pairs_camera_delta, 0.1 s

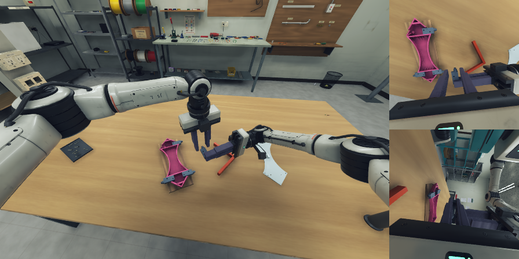R 52 105 512, -92 33 -21, -9 -70 -71, 10. L 29 64 524, 9 70 71, 93 -32 20, 36. Base. Head 0 44. Camera 560, 0 -72 -69

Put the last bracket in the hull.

R: position x=+0 y=+0 z=+0 grip=-10 | L: position x=+1 y=+6 z=+7 rotation rx=+0.0 ry=+0.0 rz=+0.0 | base forward=+0 left=+0 turn_left=+0.0
